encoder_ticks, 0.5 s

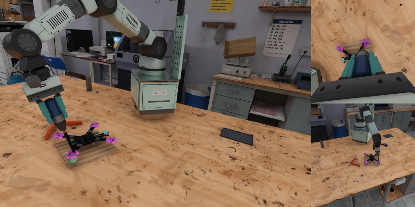R joints -33 57 12 67 4 66 108, 417 372 949, -27 6 -96, 91 35 -24, 34. Camera 286 953 1220, -29 -88 -37, -96 29 7
1673,2695,2180,2813,2090,2802,3281,34

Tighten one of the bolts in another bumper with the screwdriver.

1591,2617,2129,2951,2040,2659,3360,24
